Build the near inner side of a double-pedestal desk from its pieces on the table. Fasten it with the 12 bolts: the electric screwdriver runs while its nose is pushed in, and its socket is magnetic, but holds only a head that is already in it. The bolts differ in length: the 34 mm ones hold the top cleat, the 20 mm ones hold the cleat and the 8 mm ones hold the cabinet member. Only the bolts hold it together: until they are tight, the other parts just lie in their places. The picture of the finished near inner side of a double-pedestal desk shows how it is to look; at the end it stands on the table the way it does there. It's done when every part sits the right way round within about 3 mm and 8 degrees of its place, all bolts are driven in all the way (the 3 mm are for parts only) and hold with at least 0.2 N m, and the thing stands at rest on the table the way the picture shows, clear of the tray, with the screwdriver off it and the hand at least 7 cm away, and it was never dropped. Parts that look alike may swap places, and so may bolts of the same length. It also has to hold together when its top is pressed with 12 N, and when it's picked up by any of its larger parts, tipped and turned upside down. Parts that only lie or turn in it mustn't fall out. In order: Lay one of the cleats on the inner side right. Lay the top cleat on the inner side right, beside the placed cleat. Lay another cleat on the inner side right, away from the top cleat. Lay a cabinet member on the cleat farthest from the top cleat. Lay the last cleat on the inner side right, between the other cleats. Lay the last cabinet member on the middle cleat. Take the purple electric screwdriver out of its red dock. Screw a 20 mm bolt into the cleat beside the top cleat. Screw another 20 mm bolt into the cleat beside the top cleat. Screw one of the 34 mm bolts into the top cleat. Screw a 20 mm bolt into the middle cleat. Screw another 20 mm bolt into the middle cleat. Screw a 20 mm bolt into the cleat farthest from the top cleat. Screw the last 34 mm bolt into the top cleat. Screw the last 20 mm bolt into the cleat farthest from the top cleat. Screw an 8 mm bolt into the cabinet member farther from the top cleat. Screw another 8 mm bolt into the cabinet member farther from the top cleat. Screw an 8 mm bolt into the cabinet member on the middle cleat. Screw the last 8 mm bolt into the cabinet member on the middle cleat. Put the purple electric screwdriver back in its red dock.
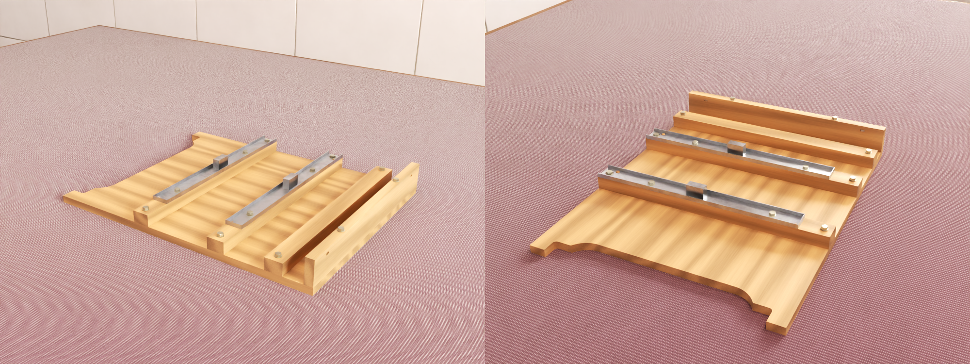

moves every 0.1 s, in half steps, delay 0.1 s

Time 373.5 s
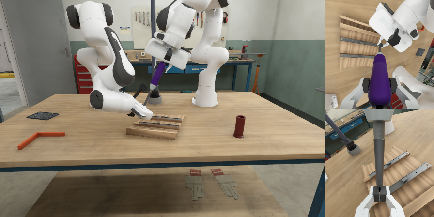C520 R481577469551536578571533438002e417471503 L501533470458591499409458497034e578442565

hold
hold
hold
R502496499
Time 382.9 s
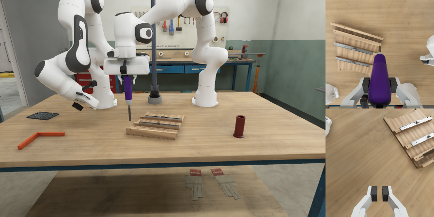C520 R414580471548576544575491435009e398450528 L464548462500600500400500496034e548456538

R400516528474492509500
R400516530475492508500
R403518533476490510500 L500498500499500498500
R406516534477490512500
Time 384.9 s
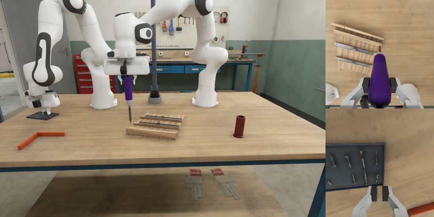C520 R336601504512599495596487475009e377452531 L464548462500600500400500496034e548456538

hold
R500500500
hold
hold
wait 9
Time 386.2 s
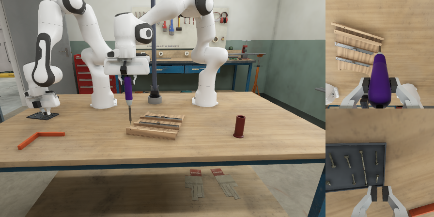C520 R336601504512599495596487475009e377452531 L464548462500600500400500496034e548456538

hold
hold
hold
hold
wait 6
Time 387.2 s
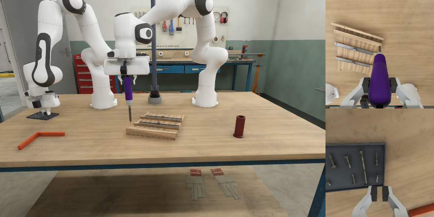C520 R336601504512599495596487475009e377452531 L464548462500600500400500496034e548456538

hold
hold
hold
hold
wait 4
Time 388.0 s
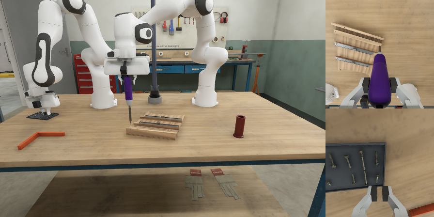C520 R336601504512599495596487475009e377452531 L464548462500600500400500496034e548456538

hold
hold
hold
hold
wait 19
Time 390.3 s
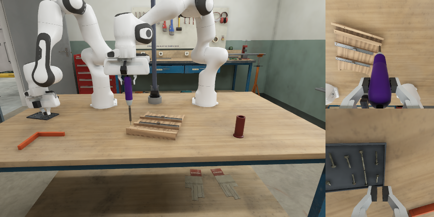C520 R336601504512599495596487475009e377452531 L464548462500600500400500496034e548456538

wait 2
R500500500498500501503
R498502501498500501503
R496506501500500500503 L498500501
R496512501499500498496 L498504501
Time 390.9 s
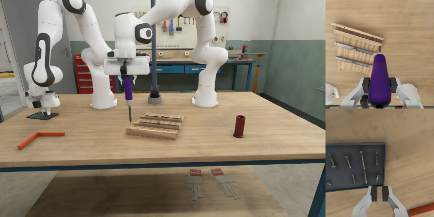C520 R336601504512599495596487475011e377452531 L464548462500600500400500496034e548456538

R498516501 L498508501
R500516500 L498510501
R501512497 L499510503
R500508500 L501508502
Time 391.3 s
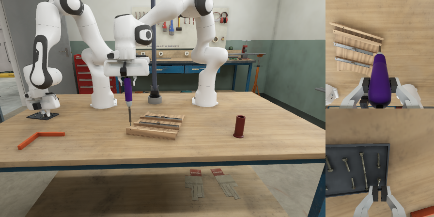C520 R335604504513599494596486475005e375454529 L463550462500600500400500496034e547456538

R501506502 L500506500
R501502504 L500506500
L500504500
R501500502 L500502500
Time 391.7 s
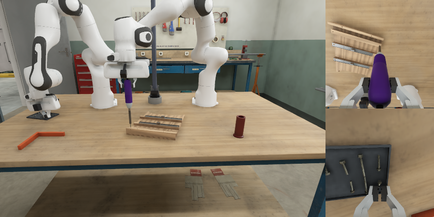C520 R336605504513599494596486475005e374455528 L463552462500600500400500496034e547457537

R500502500
R498504501
L500498500
R498502501
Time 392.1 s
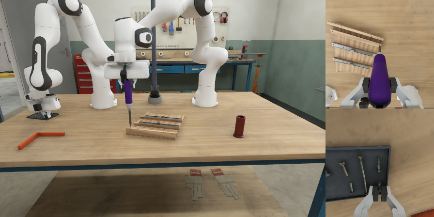C520 R335605504512599494596486475005e373455528 L463552462500600500400500496034e547457537

R496502501
hold
R496500501
R496500501501500502500
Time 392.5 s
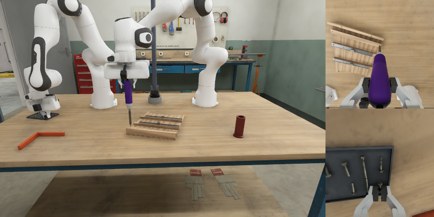C520 R335606505513599494596486475005e373456527 L463552462500600500400500496034e547457537

R498500501502500506500
R500502500503500509500
R500502500504500511500
R500504500505500513500
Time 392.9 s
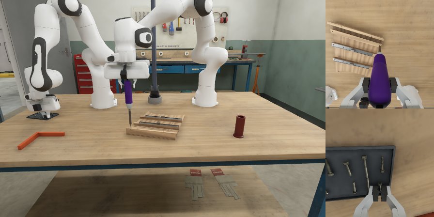C520 R334606505509600496596490475005e373456527 L463552462500600500400500496034e547457537

R502502499502500512500
R502502499503500508500
R500502500502500506500
R500502500
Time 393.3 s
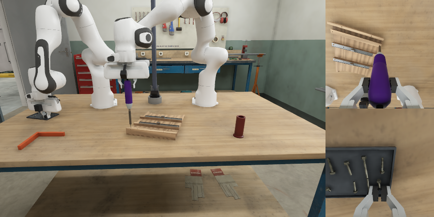C520 R334606505501600498597499475005e374457524 L463552462500600500400500496034e547457537

R500500500500500500495
hold
R500500500
hold
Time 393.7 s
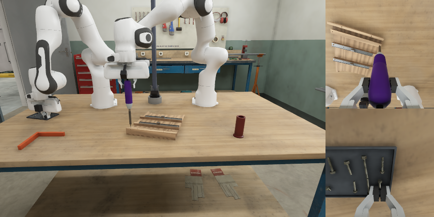C520 R334607505500600498597499475002e374457524 L463552462500600500400500496034e547457537

hold
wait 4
Re478496522 Le512500485
hold
hold
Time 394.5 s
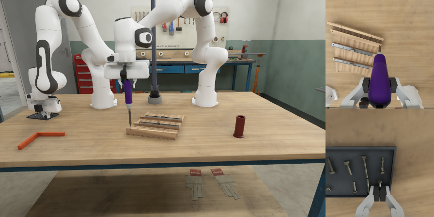C520 R334607505500600499597500474002e373457525 L463552462501600500400501497034e547457536

R499500498
hold
hold
R500500500
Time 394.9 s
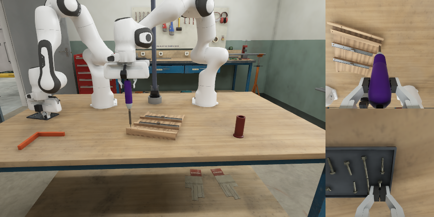C520 R334607505500600498597499474002e371457527 L463552462500600500400500496034e548457535

hold
hold
hold
hold
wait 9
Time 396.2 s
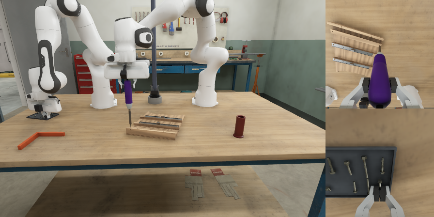C520 R334607505500600498597499475002e371457527 L463552462500600500400500496034e548457535

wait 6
R500498500
R500496500 L500500500
R500488500 L500504500
R502480499 L500508500
R507470496499504498500 L500510500
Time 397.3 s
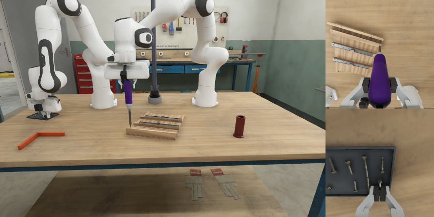C520 R334605505500600498597499475002e374455528 L463553462500600500400500496034e548457535

R521464493502508493500 L501512502
R533464486502512489500 L501512502
R550470481503518484500 L501508502
R562474477504524480500 L500510500
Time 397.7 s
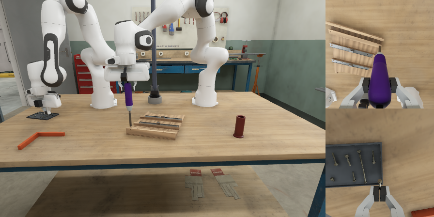C520 R338599503504600498595495469002e381451533 L463555462500600500400500496034e548458535

R569478472505526477500 L500512500
R573480471505526477500
R574480470507526477500
R573478471507526477500 L502508499
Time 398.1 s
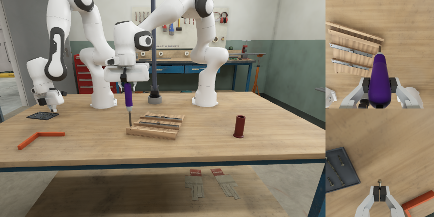C520 R354593497520598499584482450002e387446540 L463555462501600500400501496034e547458534

R573476471508526474500
R573476471511526475500
R573478471511524475500 L500510500
R571478472511524475500
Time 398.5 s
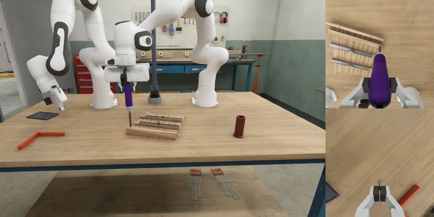C520 R370589491536593501569473433002e391445544 L463556462501600500400501496034e547458534

R571476472512524475500
R570474470515524476500
R570476470515524476500
R570478470515524476500
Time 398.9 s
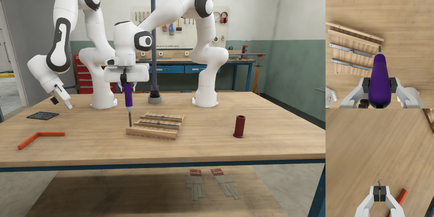C520 R383584486550587501553471421002e392445545 L463556462501600500400501496034e547458534

R571478467515522476500 L500510500
R571476467518522477500
R572476469519520476500 L503510501
R573476471519520475500
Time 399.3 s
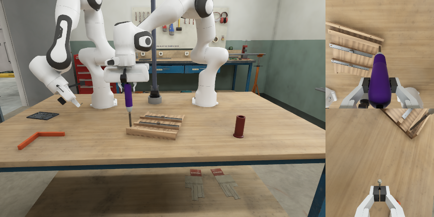C520 R399579479565576502532475408002e395445543 L463556462501600500400501496034e547458534

R573478471519520475500 L503510501
R573478471519520476500
R573478471522518478500 L501510502
R570478470522516478500
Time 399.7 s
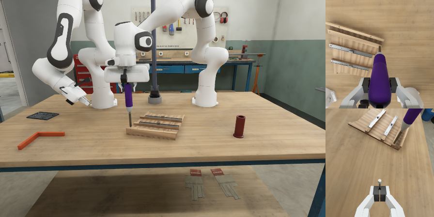C520 R415574473577564503515486402002e396446540 L463556462501600500400501496034e547458534

R561480475518514479500 L501510502
R550484479515512482500
R535490484511508488500 L500512500
R522496490506506492500
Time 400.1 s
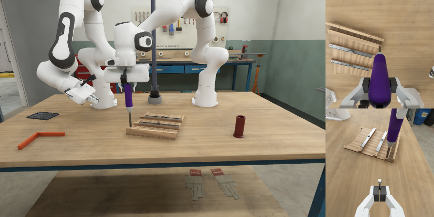C520 R427570469585553503505498400002e398447536 L463556462501600500400501496034e547458534

L502510499
hold
hold
R499500498 L501510502
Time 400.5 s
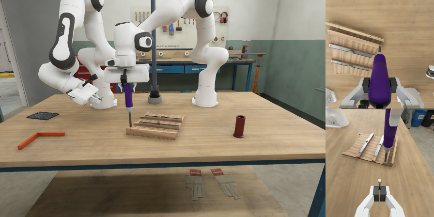C520 R428570468586551502503499400002e398447536 L463557462501600500400501496034e547458534

hold
hold
hold
hold
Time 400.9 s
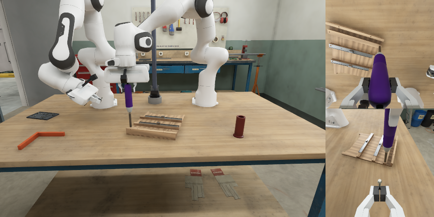C520 R428570468586551502503499400002e398447536 L463557462501600500400501496034e547458534

L503510501
hold
L502510499
hold
